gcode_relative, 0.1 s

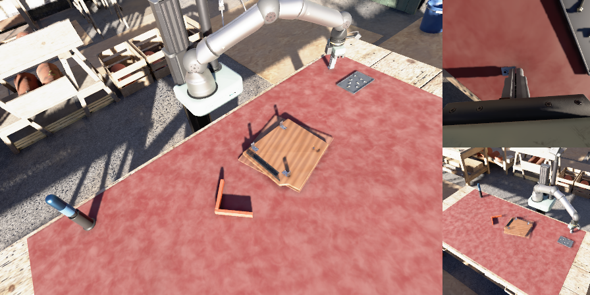R 368 590 23, 0 1 -100, 86 -51 -1, 0. Base. Camera 1001 -423 808, -57 27 -77, 58 80 -15

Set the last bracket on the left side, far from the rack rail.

G91 G1 X0.3 Y-0.4 Z4.8
